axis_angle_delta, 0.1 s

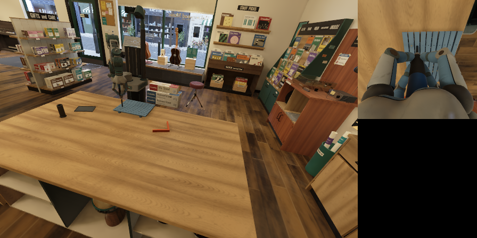R 493 214 172, -1 -2 -100, -72 70 0, 25, tips 0 -23 156, 23 0 155, 0 22 156, -21 0 156. Base. Camera 1580 959 695, -84 -16 -51, -24 96 10

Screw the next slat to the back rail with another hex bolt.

position: 0.0 0.0 0.0; gripper: 1.1; thumb: 0.0 1.7 -0.9; index: -2.9 -0.4 -1.8; middle: 0.1 -2.3 -1.3; ring: 2.5 -0.4 -1.4
